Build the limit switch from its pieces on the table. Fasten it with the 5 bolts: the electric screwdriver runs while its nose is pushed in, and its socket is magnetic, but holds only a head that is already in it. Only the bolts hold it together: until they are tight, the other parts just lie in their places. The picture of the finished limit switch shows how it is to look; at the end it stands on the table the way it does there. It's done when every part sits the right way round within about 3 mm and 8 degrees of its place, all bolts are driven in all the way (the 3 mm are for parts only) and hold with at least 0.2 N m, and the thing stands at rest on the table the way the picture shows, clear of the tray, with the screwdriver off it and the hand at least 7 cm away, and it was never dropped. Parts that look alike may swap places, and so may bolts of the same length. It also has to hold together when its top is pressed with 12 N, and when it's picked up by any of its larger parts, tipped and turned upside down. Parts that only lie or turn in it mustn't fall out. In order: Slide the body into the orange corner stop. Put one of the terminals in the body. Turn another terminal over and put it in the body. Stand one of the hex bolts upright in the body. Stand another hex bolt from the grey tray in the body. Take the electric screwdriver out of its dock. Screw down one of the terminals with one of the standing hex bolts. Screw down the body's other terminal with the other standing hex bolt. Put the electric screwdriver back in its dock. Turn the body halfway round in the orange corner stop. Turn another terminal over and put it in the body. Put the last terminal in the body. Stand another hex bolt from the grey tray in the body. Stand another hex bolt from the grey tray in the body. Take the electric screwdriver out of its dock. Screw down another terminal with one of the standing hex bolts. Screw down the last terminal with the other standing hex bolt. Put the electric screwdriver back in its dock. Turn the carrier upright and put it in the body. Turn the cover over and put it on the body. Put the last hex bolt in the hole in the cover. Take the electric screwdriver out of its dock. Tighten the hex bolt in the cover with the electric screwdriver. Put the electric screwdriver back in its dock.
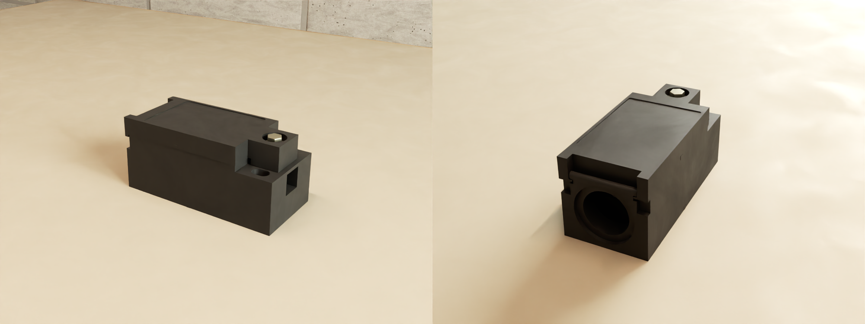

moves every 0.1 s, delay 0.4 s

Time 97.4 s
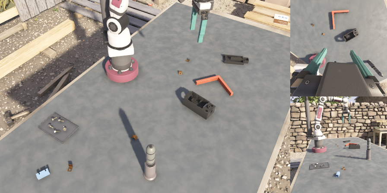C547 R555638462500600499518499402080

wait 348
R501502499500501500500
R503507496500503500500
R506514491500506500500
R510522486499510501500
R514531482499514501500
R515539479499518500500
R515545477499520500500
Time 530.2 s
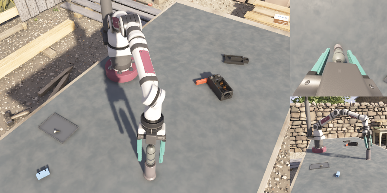C547 R509690355497597476400499509058

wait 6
R500500500500500500460
R500500500500500500460
R500500500500500500460
R500500500500500500460
R500500500500500500469
hold
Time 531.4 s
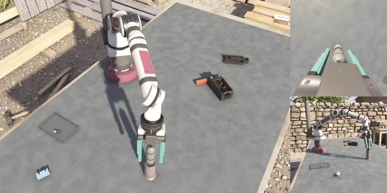C547 R509690355497597475400499509058

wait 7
R500498500
R500494499
R500486499
R500478500
R501469500
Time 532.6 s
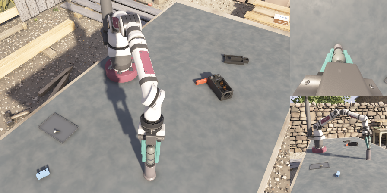C547 R509690355497597475400499509030

R502463500
R502459500
R503458501500499500500
R510464503500498500500
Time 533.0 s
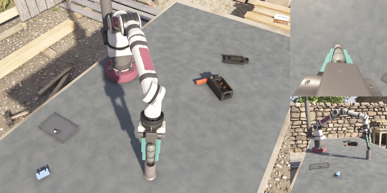C547 R509685355497597476400499509030

R519472507500497501500
R530483512500495501500
R538492516500494500500
R543499521500493500500
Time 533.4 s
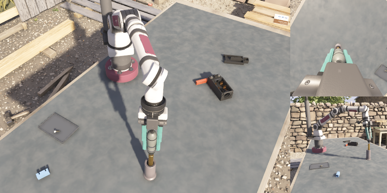C547 R510668355497597476400499508030

R546502526500492501500
R547503530500491501500
R545503531501491500500
R543504532501491500500
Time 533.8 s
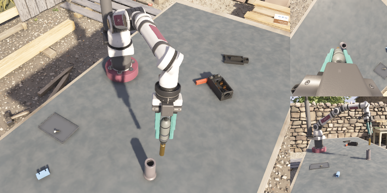C547 R521660359498597475400498502030

R543504534500491500500
R542504537500491500500
R540503539501491499500
R538504541501491499500
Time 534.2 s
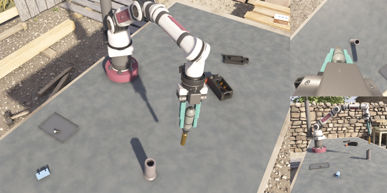C547 R541662371499597475401496489030

R536504542501491500500
R533504544500491500500
R530506546501491500500
R528506549501491499500
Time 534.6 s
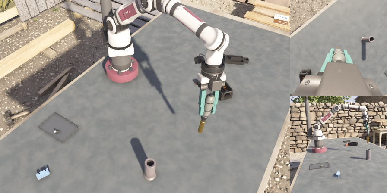C547 R559663386502597474403496476030

R525505550501491499500
R523504550501491500500
R521503550501491500500
R517504551501491500500
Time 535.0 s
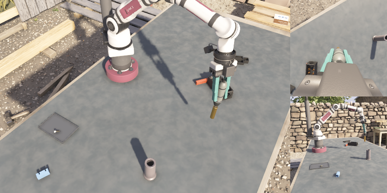C547 R573666405506597475407496464030

R514505551501491499500
R510506553501491499500
R507507555501491500500
R504507555502490500500
